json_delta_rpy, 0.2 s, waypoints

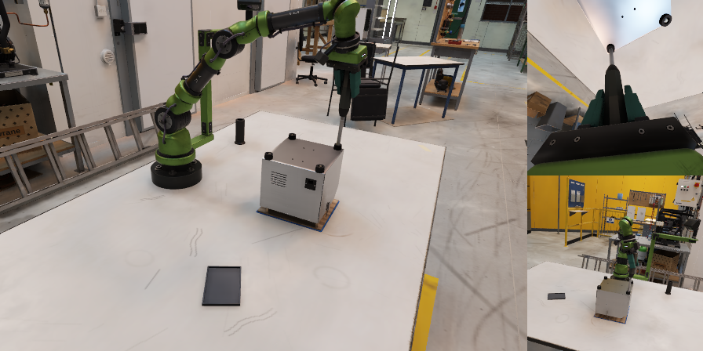R 508 144 353, 9 35 -93, -97 25 0, 33. Camera 752 -830 563, -40 80 -45, 88 47 5

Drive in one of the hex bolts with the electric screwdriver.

{"arm": {"position": {"x": 0.4, "y": 0.0, "z": -3.3}, "rotation": {"roll": -0.2, "pitch": 0.2, "yaw": -0.1}, "grip": 0.01}}
